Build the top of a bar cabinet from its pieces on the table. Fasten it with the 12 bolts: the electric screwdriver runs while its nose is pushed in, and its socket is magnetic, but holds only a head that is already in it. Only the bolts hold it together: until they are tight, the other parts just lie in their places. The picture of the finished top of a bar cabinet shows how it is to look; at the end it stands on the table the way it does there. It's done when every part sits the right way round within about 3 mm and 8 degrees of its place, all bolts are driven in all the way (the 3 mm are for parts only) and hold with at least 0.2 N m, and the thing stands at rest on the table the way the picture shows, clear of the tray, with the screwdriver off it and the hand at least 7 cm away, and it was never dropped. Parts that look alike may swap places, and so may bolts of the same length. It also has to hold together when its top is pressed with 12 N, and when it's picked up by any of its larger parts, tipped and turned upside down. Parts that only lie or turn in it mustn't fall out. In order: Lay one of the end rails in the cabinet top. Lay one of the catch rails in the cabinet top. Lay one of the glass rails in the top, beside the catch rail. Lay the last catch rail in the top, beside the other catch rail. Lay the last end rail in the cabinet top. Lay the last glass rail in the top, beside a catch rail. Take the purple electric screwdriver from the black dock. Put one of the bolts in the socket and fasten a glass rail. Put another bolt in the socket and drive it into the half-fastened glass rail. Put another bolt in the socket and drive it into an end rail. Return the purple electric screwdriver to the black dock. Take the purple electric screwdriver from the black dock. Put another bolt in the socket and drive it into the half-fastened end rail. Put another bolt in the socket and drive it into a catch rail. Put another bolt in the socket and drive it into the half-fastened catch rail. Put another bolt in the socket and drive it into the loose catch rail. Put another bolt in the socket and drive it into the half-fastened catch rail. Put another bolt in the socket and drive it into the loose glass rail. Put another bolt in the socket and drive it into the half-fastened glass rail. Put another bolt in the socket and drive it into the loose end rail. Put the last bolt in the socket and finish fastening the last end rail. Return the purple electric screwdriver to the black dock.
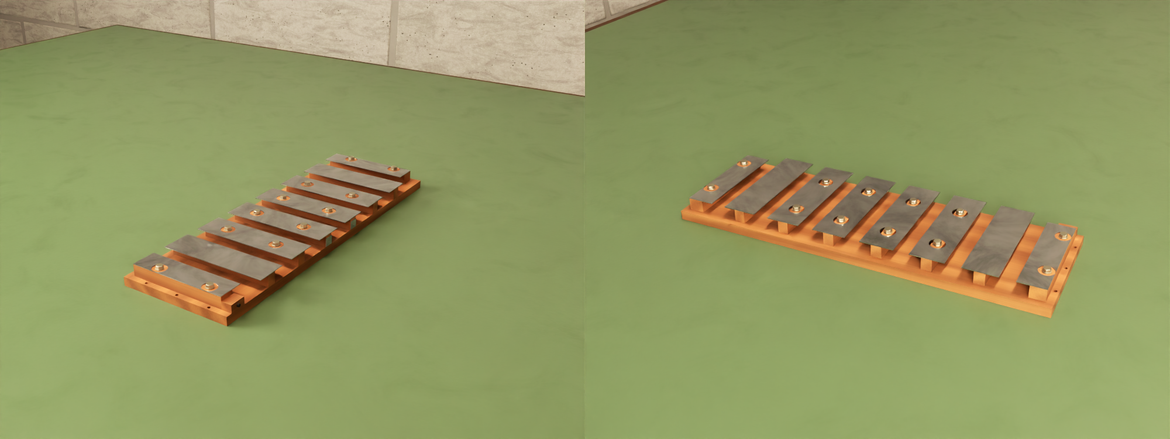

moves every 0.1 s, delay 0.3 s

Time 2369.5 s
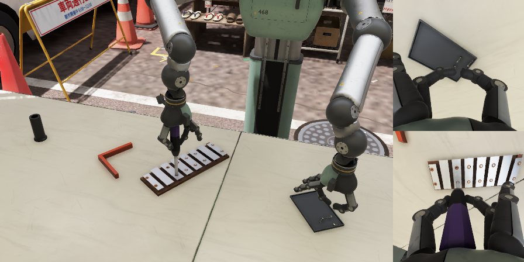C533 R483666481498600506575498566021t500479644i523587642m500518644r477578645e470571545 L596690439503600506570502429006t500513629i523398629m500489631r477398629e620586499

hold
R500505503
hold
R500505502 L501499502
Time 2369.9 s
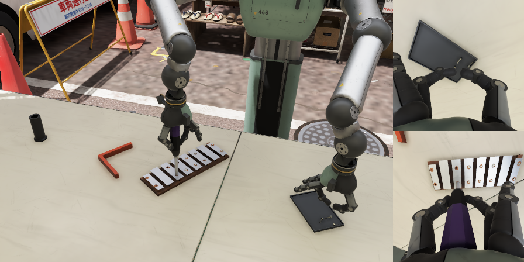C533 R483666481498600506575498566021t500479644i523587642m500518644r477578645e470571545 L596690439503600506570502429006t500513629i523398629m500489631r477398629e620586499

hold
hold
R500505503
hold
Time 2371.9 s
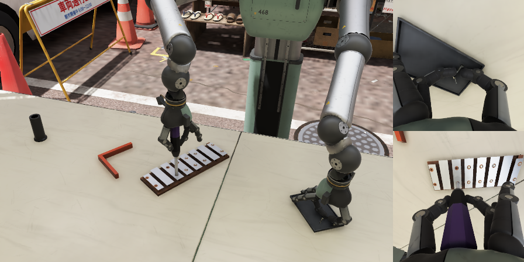C533 R483667481498600506575498566021t500479644i523587642m500518645r477578645e470571545 L595702438503600506565503424006t500512629i523398629m500489631r477398629e611598503

R500506502 Lt500497500m500504500
L501501503t500495500m500505500
Lm500505500
Lt500496500m500504500
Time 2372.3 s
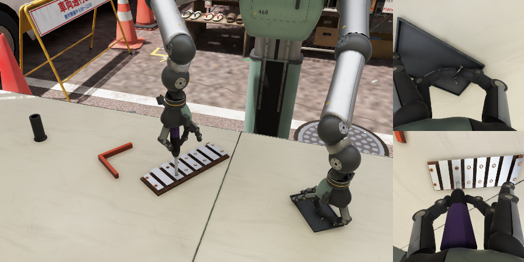C533 R483667481498600506575498566021t500479644i523587642m500518645r477578645e471571545 L595702438503600506565503424005t500512629i523398629m500490631r477398629e611598504

Lt500501500m500501499
L501500503t500499499i500503502m500504498r500503503
Li500506505m500505497r500506505
L501500503t500498499i500506505
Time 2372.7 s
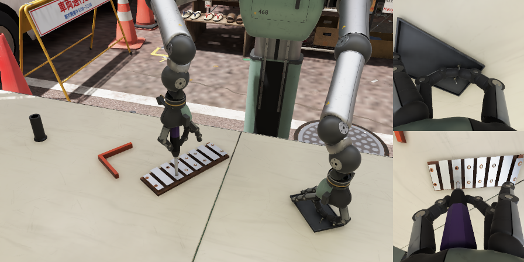C533 R483667481498600506575498566021t500479644i523587642m500518645r477578645e471572545 L595702438503600506565503424000t500508629i523398629m500494631r477397629e611599504

R501505503 L501498503t500497498i500506505m500505497r500506505
Rm500466482 L501496503t500496498i500506505m500506497r500506505
L501492502i500507505m500507496r500506505
L501487502i500507504r500506505
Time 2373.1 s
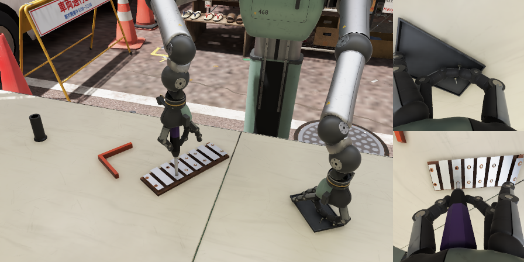C533 R483667481498600506575498566021t500479644i523587642m500518645r477578645e471571545 L595701439503600507565503424000t500509628i523404634m500494630r477399631e612598503

L500485502i500506504r500506505
R500505503 L501486502i500507504r500507505
L502490503i500507504r500506504
L501494503i500505502
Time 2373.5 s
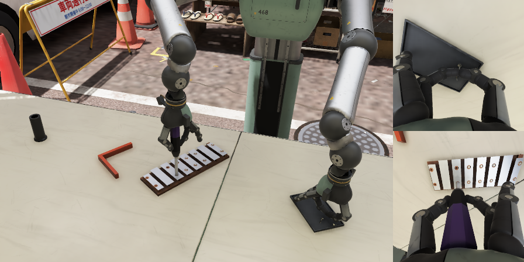C533 R483667481498600506575498566021t500479644i523587642m500518645r477578645e471571545 L595697439503600506565503424000t500509629i523412640m500494630r477406636e615593501

Lt500496497i500504502r500504502
L501499502i500504502r500504502
L501499502r500504502
Lr500504502
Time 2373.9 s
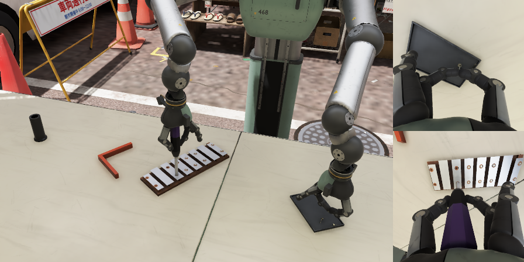C533 R483667481498600506575498566021t500479644i523587642m500518645r477578645e471571545 L595695439503600506565503424000t500509629i523419644m500494630r477413641e616591501

Lr500504502
Li500501500r500504502
Lr500503501
Lr500503501
Lr500503501
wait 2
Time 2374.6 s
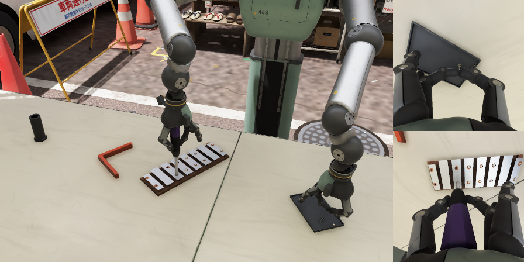C533 R483667481498600506575498566021t500479644i523587642m500518645r477578645e470571545 L595695439503600506565503424000t500509628i523422645m500494630r477422645e616591501

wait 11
Lm500506497
hold
hold
hold
Lm500505497
hold
hold
hold
hold
hold
Lm500505498
hold
hold
hold
hold
hold
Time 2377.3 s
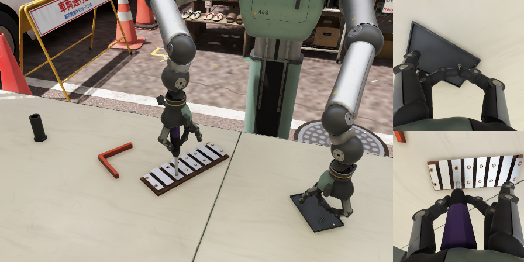C533 R483667481498600506575498566021t500479644i523587642m500518645r477578645e470571545 L595695439503600506565503424000t500509629i523422645m500494630r477422645e616591501

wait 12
R501504503500500501500
R507501506496500506500 L499495503499498501500
R514498510492500510500e493490506 L497491505499495503500
R517501514490500513500e497484503 L494488508500488507500
R518504515489500514500 L489487513501479512500e539494495
R518507515489500514500e507497495 L483490517504470518500
R516507514490500513500 L478493521507464523500
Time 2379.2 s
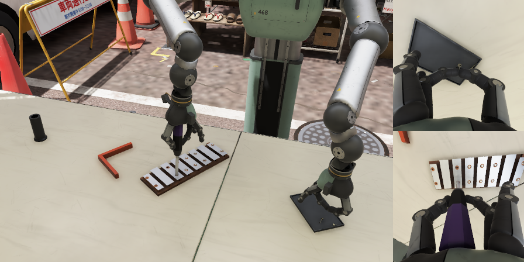C533 R487666483487599498575511565021t500479644i523587642m500518645r477578645e468567547 L594692439500600505569504428000t500509629i523423645m500494630r477422645e624586499

R511503509493500509500 L475493523511460525500
R504501506497500504500m500466481 L475495525515460526500m500504498
R501496503e505495498 L473495523520461526500
R502491501e507489498 L472496522524463527500e535537521
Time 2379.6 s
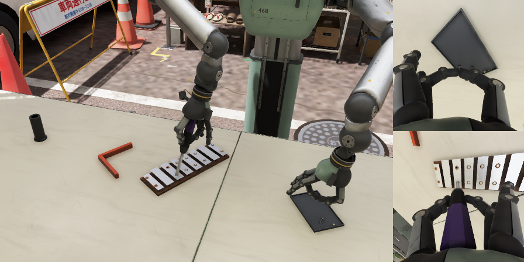C533 R493668488468593482570536561021t500479644i523587642m500518645r477578645e471566545 L584688447469595504590531468000t500509629i523422645m500495630r477422645e650591501

R507486498501501498500e509486497 L472497522527467527500
R515481496502502496500 L472497522530470528500
R524477493503504494500e516486493 L472499523534473528500
R532474489504505492500e524481490 L472499524537476528500
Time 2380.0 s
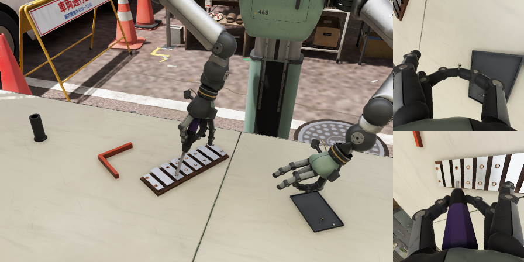C533 R494666489467592481570538561021t500479644i523587642m500518645r477578645e473561545 L571686456433574502571563533000t500509629i523422645m500495630r477422645e667606510

R536474487506506490500e529478489 L471499523538481528500
R538474486507507489500e531482489 L472500523539485528500
R538474487506507490500 L475500522536490525500
R539475487506506490500e532492489 L478501521531494521500
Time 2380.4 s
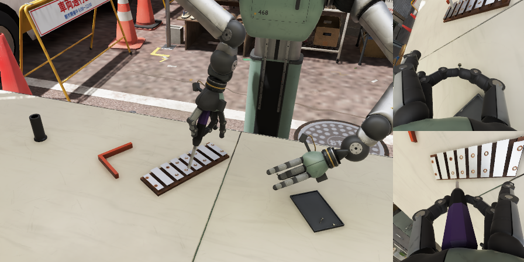C533 R506657485475596488577527558021t500479644i523587642m500518645r477578645e482553542 L558684464408540500523551583000t500508628i523422645m500495630r477422645e668625522

R540478488506506491500e537492489 L483500515521497515500
R543482489506506492500 L489500511513498510500
R544490490504504494500 L495500505507499505500
R541498491502502496500e539506490 L499500503
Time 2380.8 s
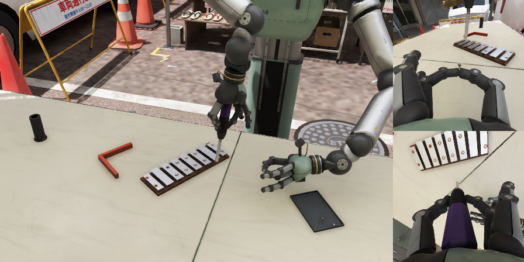C533 R522647480488599499584511552021t500479644i523587642m500518645r477578645e491549539 L549683471400509499500512599000t500508628i523422645m500495630r477422645e662637530

R532504494501501498500
R523505497e526505495
R512505500
R504503502
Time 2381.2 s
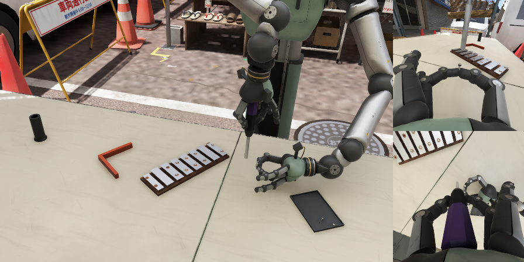C533 R543643474498600507588499547021t500479644i523587642m500518645r477578645e511550534 L546683474400500498498499600000t500508628i523422645m500495630r477422645e658641532

hold
hold
hold
hold
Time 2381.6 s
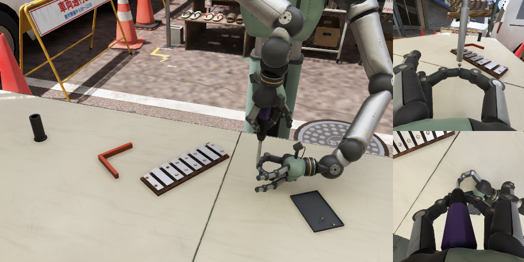C533 R548646474498600507588499547021t500479644i523587642m500518645r477578645e514551533 L546683474400500498498499600000t500508628i523422645m500495630r477422645e658641532

hold
hold
hold
hold
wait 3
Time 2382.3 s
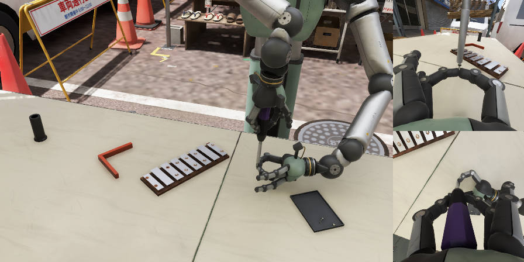C533 R548646474498600507588499547021t500479644i523587642m500518645r477578645e514551533 L546683474400500498498499600000t500508628i523422645m500495630r477422645e658641532

hold
hold
hold
Rt500522491
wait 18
Lm500503499
hold
hold
hold
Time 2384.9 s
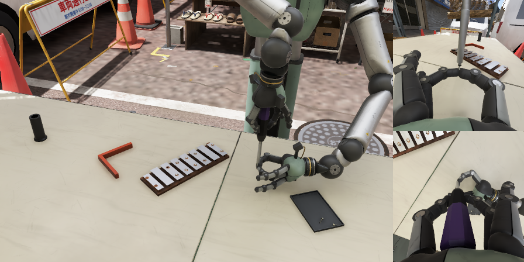C533 R548646474498600507588499547021t500479644i523587642m500518645r477578645e514551533 L546683474400500498498499600000t500508628i523422645m500495630r477422645e658641532

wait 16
R499498502500499500500
hold
R499498501501498500500
R498498501501497500500
hold
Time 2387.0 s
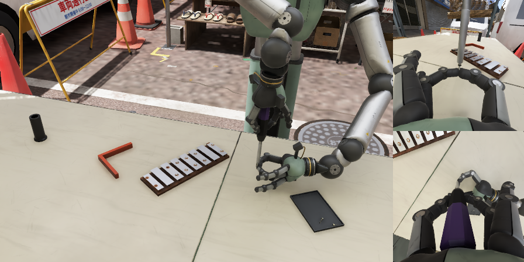C533 R548646474498600507588499548021t500479644i523587642m500518645r477578645e514551533 L546683474400500498498499600000t500508628i523422645m500495630r477422645e658641532

R499498502500499500500
hold
hold
hold
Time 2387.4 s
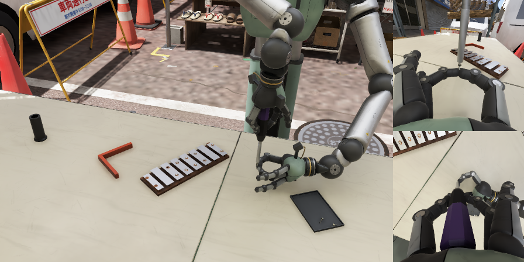C533 R547646474497600508586498550021t500479644i523587642m500518645r477578645e515551533 L546683474400500498498499600000t500508628i523422645m500495630r477422645e658641532

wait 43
Rm500465480
hold
hold
hold
Rm500466480
R499499502500499500500
R497500501500497500500 Lt500496496
R497502501500497500500
R498503502500498500500
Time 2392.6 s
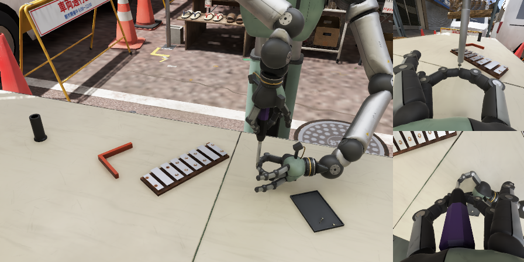C533 R547646474497600508586498551021t500478644i523587642m500517645r477578645e516551533 L546683474400500498498499600000t500508628i523422645m500495630r477422645e658641532

R499503503
Rm500466481 Lt500496497
R499499502
hold
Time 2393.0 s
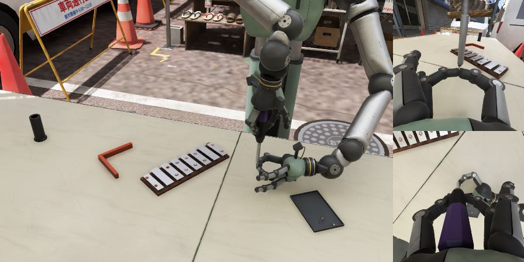C533 R547648474497600508584498554021t500478644i523587642m500517645r477578645e516552533 L546683474400500498498499600000t500508628i523422645m500495630r477422645e658641532

L499498501
hold
hold
hold
hold
hold
hold
hold
Rt500523490
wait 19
R499498502
R500497502
R500496502499500500500
R500495502
R500496503
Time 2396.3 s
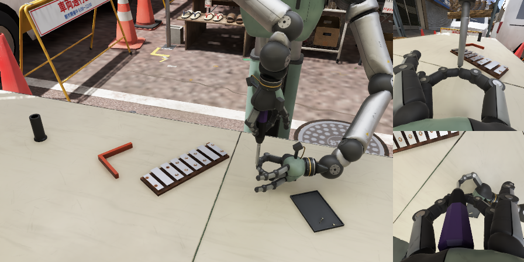C533 R547648474497600508584498554021t500478644i523587642m500517645r477578645e516552533 L546683474400500498498499600000t500508628i523422645m500495630r477422645e658641532

R501497503499500501500
hold
hold
hold
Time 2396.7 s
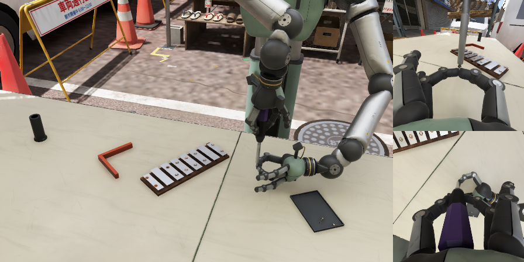C533 R547647474497600507584499554021t500478644i523587642m500517645r477578645e515551533 L546683474400500498498499600000t500508628i523422645m500495630r477422645e658641532

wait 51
R499499502
R498501502
R498502501
R499503501
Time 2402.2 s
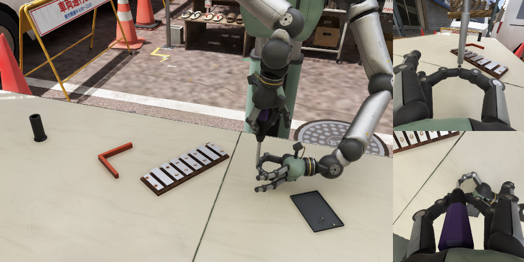C533 R547646474496600506584500554021t500478644i523587642m500517645r477578645e515551533 L546683474400500498498499600000t500508628i523422645m500495630r477422645e658641532

hold
R499500502
hold
hold
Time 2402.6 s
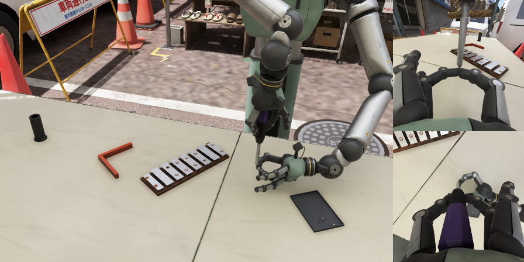C533 R547648474496600506584500554021t500478644i523587642m500517645r477578645e515552533 L546683474400500498498499600000t500508628i523422645m500495630r477422645e658641532

hold
hold
hold
hold
hold
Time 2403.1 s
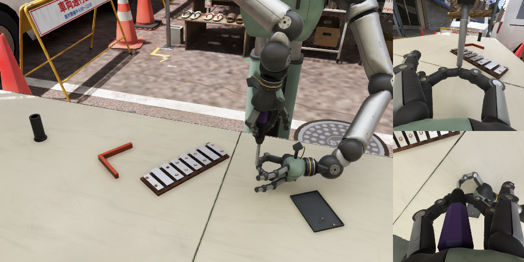C533 R547648474496600506584500554021t500478644i523587642m500517645r477578645e515552533 L546683474400500498498499600000t500508628i523422645m500495630r477422645e658641532

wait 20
R500497502
R500496502
R500496502
hold
hold
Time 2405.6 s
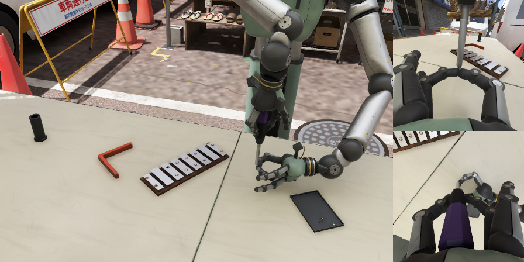C533 R547648474496600506584500554021t500478644i523587642m500517645r477578645e515552533 L546683474400500498498499600000t500508628i523422645m500495631r477422645e658641532

Rm500467482
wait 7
R499497502
R499496502
R499496502500501500500 Lm500504498
hold
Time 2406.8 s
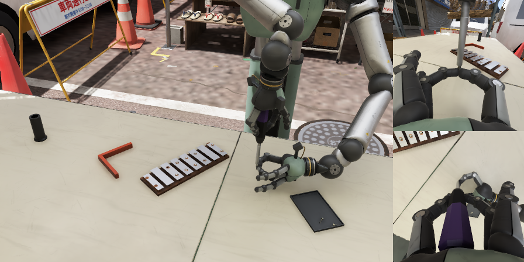C533 R547648474496600506584500554021t500478644i523587642m500517645r477578645e515552533 L546683474400500498498499600000t500508628i523422645m500495631r477422645e658641532

R500498502500503500500
R501499502500504501500
hold
hold
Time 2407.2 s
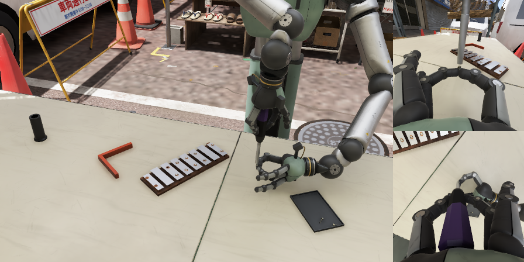C533 R547647474496600507586500552021t500478644i523587642m500517645r477578645e515551533 L546683474400500498498499600000t500508628i523422645m500495631r477422645e658641532

hold
hold
hold
R499498502
hold
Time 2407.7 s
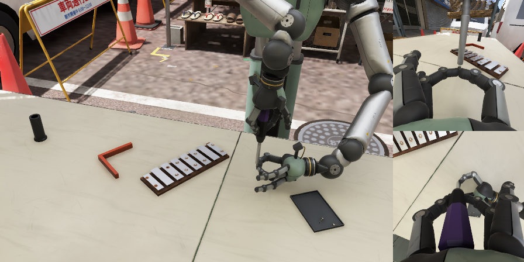C533 R547647474495600507587501550021t500478644i523587642m500517645r477578645e516552533 L546683474400500498498499600000t500508628i523422645m500495631r477422645e658641532

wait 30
Lt500497498
hold
hold
hold
hold
hold
hold
hold
hold
hold
hold
hold
hold
hold
hold
hold
hold
hold
R499499502
R499500502
R499502502
R499503502
R499502502
